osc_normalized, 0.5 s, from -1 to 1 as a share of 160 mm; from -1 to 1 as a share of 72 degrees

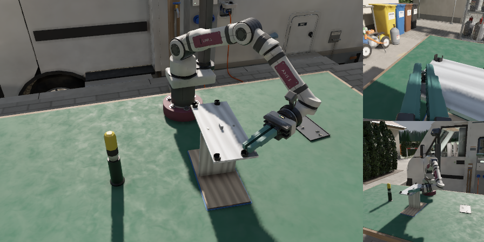R 526 31 219, 36 -92 -17, -93 -36 -4, 6. Camera 1079 -308 745, -78 22 -58, 27 96 0

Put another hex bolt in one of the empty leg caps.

[0.000, 0.000, -0.022, 0.000, 0.000, 0.000, 1.00]
